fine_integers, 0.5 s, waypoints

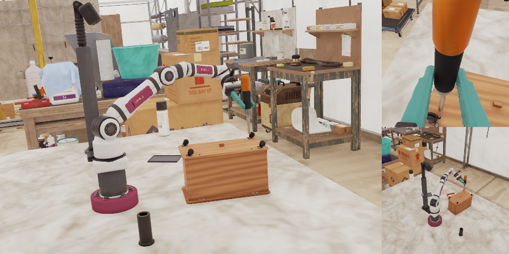R 529 -20 311, 9 -89 -45, -100 -9 -2, 29. Camera -60 -1504 608, 23 95 -22, 96 -25 -8
52877,-2014,31097,16196,-14979,10234,2898

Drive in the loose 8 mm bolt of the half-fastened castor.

52644,-1742,29642,16289,-15058,10162,42
